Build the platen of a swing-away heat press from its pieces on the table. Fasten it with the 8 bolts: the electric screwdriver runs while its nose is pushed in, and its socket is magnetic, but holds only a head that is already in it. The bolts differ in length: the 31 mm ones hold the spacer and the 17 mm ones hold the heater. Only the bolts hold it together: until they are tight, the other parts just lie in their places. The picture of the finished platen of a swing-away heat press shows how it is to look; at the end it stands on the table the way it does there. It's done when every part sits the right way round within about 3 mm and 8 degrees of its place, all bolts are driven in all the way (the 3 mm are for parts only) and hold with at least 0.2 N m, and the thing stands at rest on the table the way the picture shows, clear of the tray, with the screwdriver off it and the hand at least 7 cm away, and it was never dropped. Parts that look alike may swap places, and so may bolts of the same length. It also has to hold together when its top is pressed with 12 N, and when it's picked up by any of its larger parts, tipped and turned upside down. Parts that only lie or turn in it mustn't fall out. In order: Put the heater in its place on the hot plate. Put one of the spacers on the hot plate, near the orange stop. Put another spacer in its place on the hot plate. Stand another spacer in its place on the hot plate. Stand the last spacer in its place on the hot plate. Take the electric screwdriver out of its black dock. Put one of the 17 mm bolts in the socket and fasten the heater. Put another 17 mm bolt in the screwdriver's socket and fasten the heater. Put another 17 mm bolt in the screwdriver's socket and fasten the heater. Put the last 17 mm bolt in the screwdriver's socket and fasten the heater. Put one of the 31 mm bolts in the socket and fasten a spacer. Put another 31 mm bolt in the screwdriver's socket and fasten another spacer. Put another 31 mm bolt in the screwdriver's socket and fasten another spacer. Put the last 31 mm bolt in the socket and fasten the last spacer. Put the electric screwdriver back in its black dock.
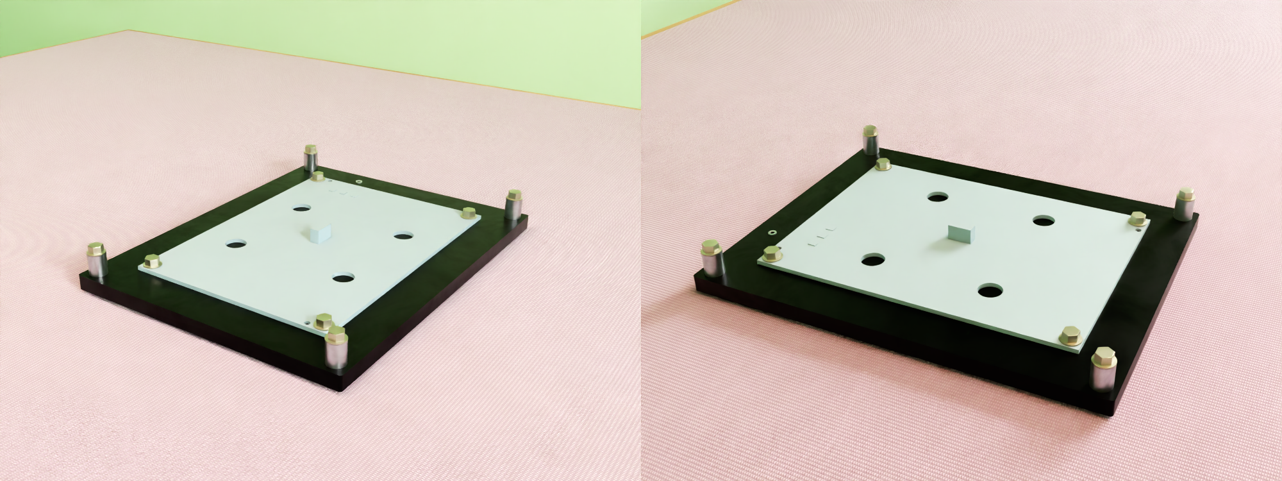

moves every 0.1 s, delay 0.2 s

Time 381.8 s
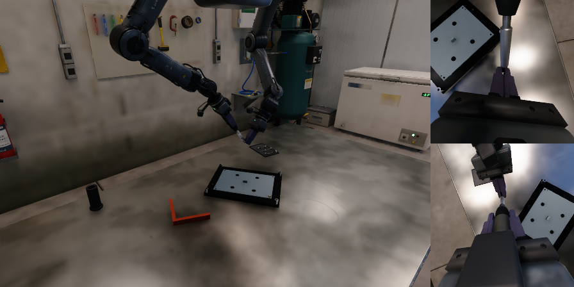C523 R519596527551583525544500410032e433505462 L537625535449580470465512593005e552510601

R500500501517527509500 L499499500501499502500
R500501500518529509500 L499499500502499502500
R500501500518530509500 L500499500503498501500
R500501500518530509500 L499499501503497502500
R500500500518529509500e496499510 L499499501503497502500
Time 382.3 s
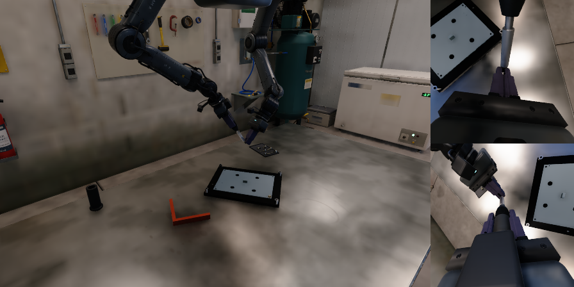C523 R519596527550583525498530405032e430504467 L537625535448580471462508592005e552511600

R500500500516526508500 L499499501503497502500
R500500500514522507500 L499499501504497502500
R500500501509514505500 L499499502504498502500e503501499
R500500500503506502500
hold
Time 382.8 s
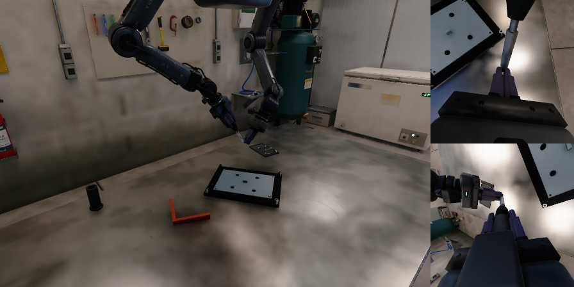C523 R519597527550583525453551428032e426503473 L537624536447580473457501590005e550511599

hold
hold
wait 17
L500500500500500500514
hold
hold
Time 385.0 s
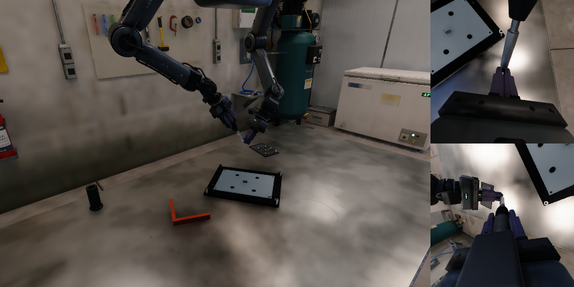C523 R519597527550583525448552432032e426502474 L537624536446581474456500590005e551511599

hold
hold
hold
L503500504
L510500512500500499500
